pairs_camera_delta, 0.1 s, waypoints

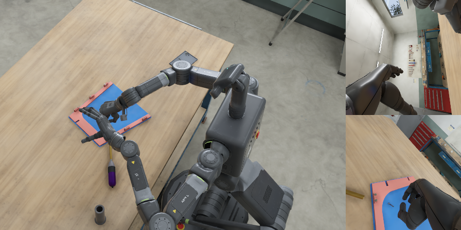R -312 33 1885, -12 59 80, -99 -12 -5, 0, tips 17 36 106, 18 58 108, 6 44 74, -10 40 66, -21 39 60. L -348 43 1541, -97 5 23, 2 99 -12, 96, tips 15 12 123, 21 -106 124, 4 -107 125, -13 -107 121, -27 -101 104. Base. Camera 1631, 12 -58 -80

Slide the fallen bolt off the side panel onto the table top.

R: position x=+0 y=+0 z=+1 rotation rx=-0.2 ry=+0.1 rz=+0.1 grip=+5 thumb thumb_x=+0 thumb_y=-7 thumb_z=+7 index index_x=-2 index_y=+9 index_z=+9 middle middle_x=+0 middle_y=+0 middle_z=+0 ring ring_x=+0 ring_y=+0 ring_z=+0 little little_x=+0 little_y=+0 little_z=+0 | L: position x=+0 y=+0 z=+0 rotation rx=+0.1 ry=+0.8 rz=-0.4 thumb thumb_x=+0 thumb_y=-1 thumb_z=+0 index index_x=+0 index_y=+0 index_z=+0 middle middle_x=+1 middle_y=+0 middle_z=+0 ring ring_x=+0 ring_y=+0 ring_z=+0 little little_x=-1 little_y=-3 little_z=-1 | base forward=+0 left=+0 turn_left=+0.0
